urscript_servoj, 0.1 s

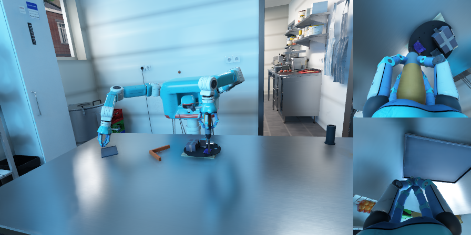R joints 82 64 -89 74 -97 67 -153, 599 -435 37, 22 -20 -96, 98 9 20, 0, tips 0 -4 123, 6 0 123, 0 6 124, -7 0 124. L joints 102 44 -93 52 -67 87 -63, 615 251 172, -2 -4 -100, 0 -100 4, 27, tips 0 22 122, 19 0 122, 0 -18 122, -18 0 122. Torso joints 338. Base. Camera 1597 447 483, -91 -33 -24, -32 94 -9
servoj([1.4343, 1.1190, -1.5562, 1.2999, -1.6999, 1.1641, -2.6622]) # right
rq_move(255) # right
set_thumb([0.000, -0.004, 0.123]) # right
set_index([0.006, 0.000, 0.123]) # right
set_middle([0.000, 0.006, 0.124]) # right
set_ring([-0.007, 0.000, 0.124]) # right
servoj([1.7888, 0.7662, -1.6258, 0.9037, -1.1611, 1.5230, -1.1028]) # left
rq_move(201) # left
set_thumb([0.000, 0.022, 0.122]) # left
set_index([0.019, 0.000, 0.122]) # left
set_middle([0.000, -0.018, 0.122]) # left
set_ring([-0.018, 0.000, 0.122]) # left
set_torso([0.338])
set_base([0.000, 0.000, 0.0000])

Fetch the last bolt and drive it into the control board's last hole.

servoj([1.4367, 1.1185, -1.5549, 1.2983, -1.6976, 1.1680, -2.6642]) # right
set_thumb([0.000, 0.010, 0.114]) # right
set_index([-0.015, 0.000, 0.109]) # right
set_middle([0.000, -0.017, 0.108]) # right
set_ring([0.015, 0.000, 0.109]) # right
servoj([1.7829, 0.7636, -1.6271, 0.9014, -1.1609, 1.5206, -1.1049]) # left
rq_move(231) # left
set_thumb([0.000, -0.006, 0.104]) # left
set_index([-0.023, -0.004, 0.079]) # left
set_middle([0.001, 0.022, 0.088]) # left
set_ring([0.021, -0.009, 0.092]) # left
